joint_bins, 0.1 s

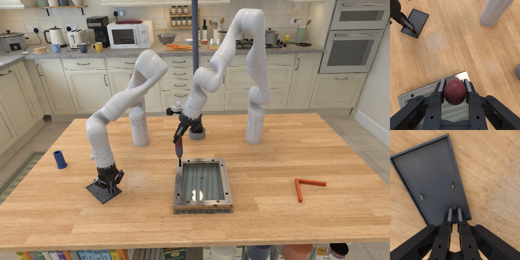R joints 30 52 60 116 -61 51 -84, 459 -390 30, 0 0 -100, -51 86 0, 8. L joints 42 25 0 98 -31 51 -94, 340 -91 215, -15 -40 -90, -94 34 0, 34. Camera 1246 -21 798, -86 1 -52, 2 100 -2

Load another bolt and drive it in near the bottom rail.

128 128 128 128 128 128 128 27 128 128 128 128 128 128 128 1
